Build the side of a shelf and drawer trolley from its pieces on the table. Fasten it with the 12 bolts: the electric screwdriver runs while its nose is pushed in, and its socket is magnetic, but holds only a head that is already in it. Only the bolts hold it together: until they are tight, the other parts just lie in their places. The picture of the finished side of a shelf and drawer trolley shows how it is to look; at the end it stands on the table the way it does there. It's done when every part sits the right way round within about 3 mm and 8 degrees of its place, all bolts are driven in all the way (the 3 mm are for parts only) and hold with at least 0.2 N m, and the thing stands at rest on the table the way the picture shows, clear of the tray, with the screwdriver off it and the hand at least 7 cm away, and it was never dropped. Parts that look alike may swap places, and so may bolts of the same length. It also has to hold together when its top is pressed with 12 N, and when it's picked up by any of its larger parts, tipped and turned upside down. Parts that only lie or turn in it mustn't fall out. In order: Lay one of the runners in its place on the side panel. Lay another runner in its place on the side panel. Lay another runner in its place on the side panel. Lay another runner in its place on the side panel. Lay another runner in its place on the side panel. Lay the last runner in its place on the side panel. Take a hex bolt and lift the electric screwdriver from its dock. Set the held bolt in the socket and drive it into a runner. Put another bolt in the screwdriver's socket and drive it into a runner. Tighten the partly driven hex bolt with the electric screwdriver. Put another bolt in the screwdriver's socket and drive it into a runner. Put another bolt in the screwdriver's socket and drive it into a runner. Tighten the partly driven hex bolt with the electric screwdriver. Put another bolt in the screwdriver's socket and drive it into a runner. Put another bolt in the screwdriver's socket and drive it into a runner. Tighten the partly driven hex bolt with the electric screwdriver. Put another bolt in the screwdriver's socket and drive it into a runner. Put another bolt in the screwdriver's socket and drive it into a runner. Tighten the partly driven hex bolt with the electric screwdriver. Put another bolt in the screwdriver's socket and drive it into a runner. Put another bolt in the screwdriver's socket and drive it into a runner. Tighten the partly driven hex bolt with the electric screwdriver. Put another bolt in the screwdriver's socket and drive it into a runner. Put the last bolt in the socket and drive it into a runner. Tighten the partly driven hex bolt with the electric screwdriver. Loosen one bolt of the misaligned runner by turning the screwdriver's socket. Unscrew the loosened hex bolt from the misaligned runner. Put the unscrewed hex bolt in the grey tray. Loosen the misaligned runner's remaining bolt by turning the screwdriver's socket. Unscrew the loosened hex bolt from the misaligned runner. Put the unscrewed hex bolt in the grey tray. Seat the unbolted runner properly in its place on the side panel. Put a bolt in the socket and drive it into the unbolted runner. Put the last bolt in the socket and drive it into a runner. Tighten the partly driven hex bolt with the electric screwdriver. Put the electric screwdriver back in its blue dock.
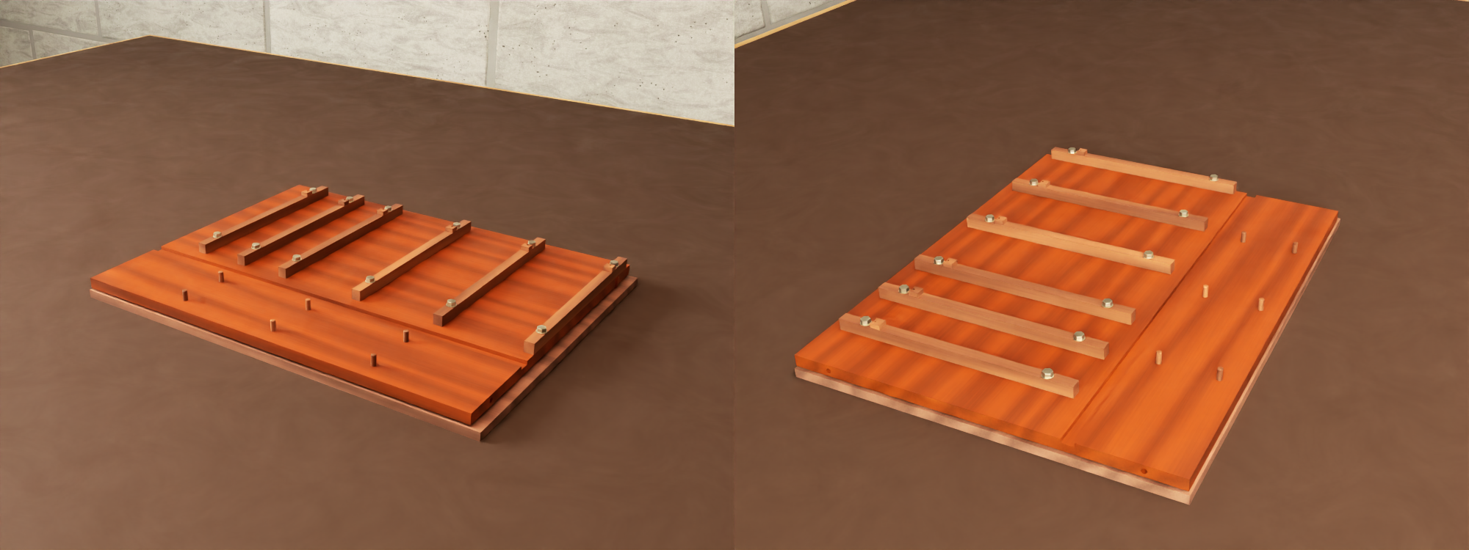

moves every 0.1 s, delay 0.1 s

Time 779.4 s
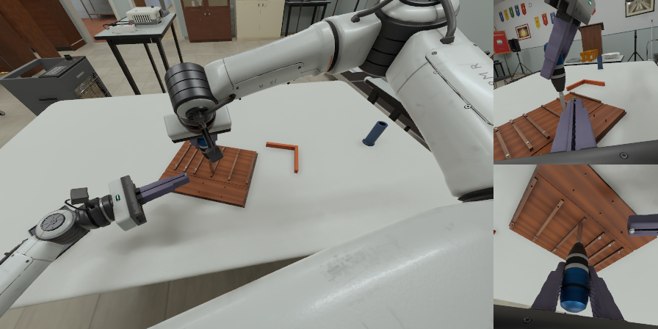C550 R468592342481584551407500464037e551519322 L455601316580512559560500420001e387588205 E480550

hold
hold
hold
R500504501
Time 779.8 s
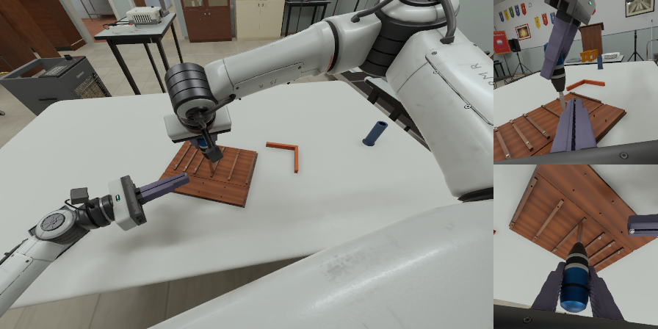C550 R468592342481584551407500464037e551519322 L455601316580512559560500420001e387588205 E480550

hold
hold
hold
hold
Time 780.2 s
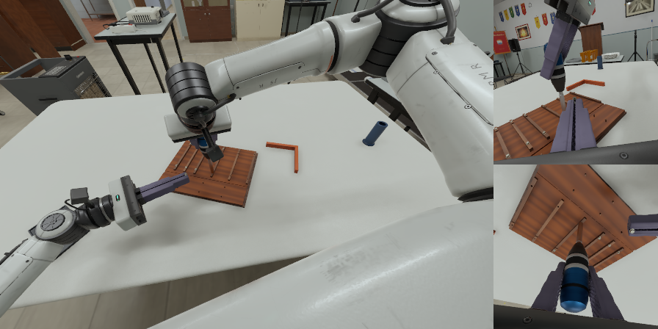C550 R468592342481584550407500464037e551519322 L455601316580512559560500420001e387588205 E480550

hold
hold
hold
hold
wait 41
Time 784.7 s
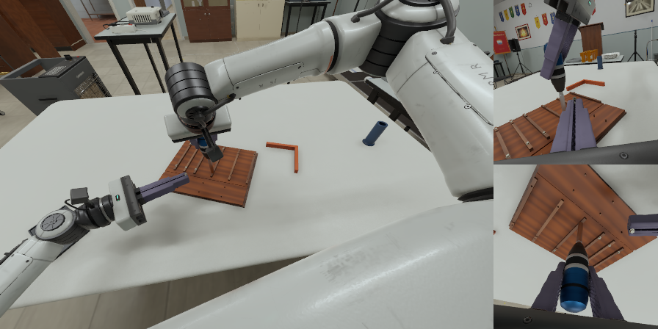C550 R468592342481584550407500464037e551519322 L455601316580512559560500420001e387588205 E480550

hold
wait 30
R499503498502500499500
R496500494506500496500
R493499490510500493500
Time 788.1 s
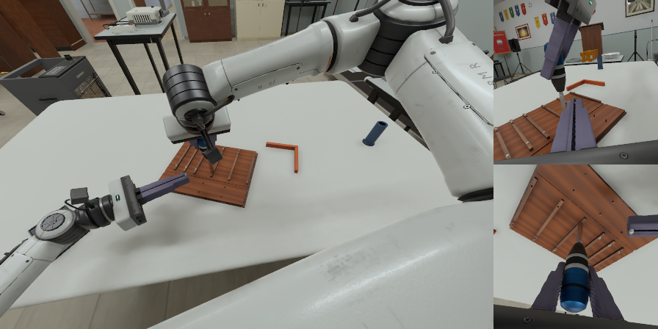C550 R468592341482583553407502464037e550518322 L455601316580512559560500420001e387588205 E480550

R492501488512500492500
R492502487513500492500
R492504487513500492500
R493504489511500493500
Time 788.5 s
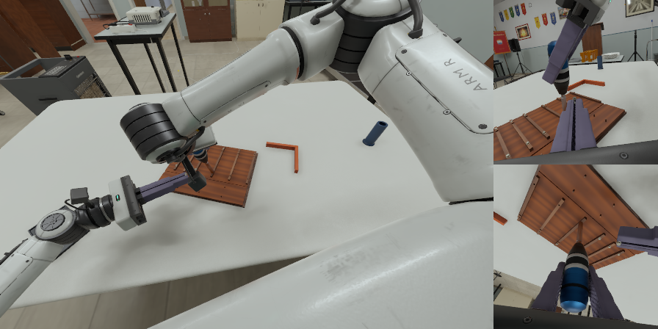C550 R464591335491573568408520466037e536515318 L455601316580512559560500420001e387588205 E480550

R495502491509500494500
R497498494506500495500
R499492497503500497500
R501481500501500499500
